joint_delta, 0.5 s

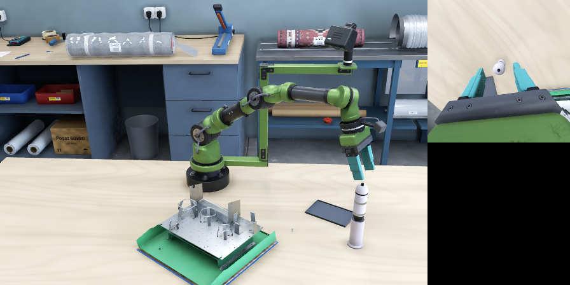R joints -59 49 -16 34 -13 94 145, 366 509 263, 18 28 -94, 83 -55 -1, 62. Camera 1553 246 907, -90 -13 -42, -12 99 -4

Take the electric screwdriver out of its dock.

R493536492460493513523500
